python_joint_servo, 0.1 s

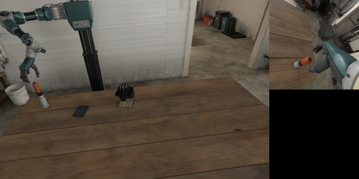R joints 94 63 -119 111 39 -64 98, 541 -296 248, 2 -1 -100, 87 -49 2, 62, tips 15 8 124, 24 85 126, 7 85 125, -10 40 66, -21 39 60. Torso joints 834. Base. Camera 1580 312 761, -83 6 -56, 11 99 -6
arm.servo_j([1.639, 1.095, -2.075, 1.938, 0.687, -1.125, 1.709])
arm.gripper.move(0.062)
arm.move_thumb(0.015, 0.008, 0.124)
arm.move_index(0.024, 0.085, 0.126)
arm.move_middle(0.007, 0.085, 0.125)
arm.move_ring(-0.010, 0.040, 0.066)
arm.move_little(-0.021, 0.039, 0.060)
torso.move(0.834)
base.move(0.000, 0.000, 0.000)

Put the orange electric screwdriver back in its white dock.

arm.servo_j([1.658, 1.104, -2.063, 1.946, 0.713, -1.140, 1.683])
arm.move_index(0.024, 0.086, 0.125)
arm.move_little(-0.021, 0.039, 0.059)
torso.move(0.837)
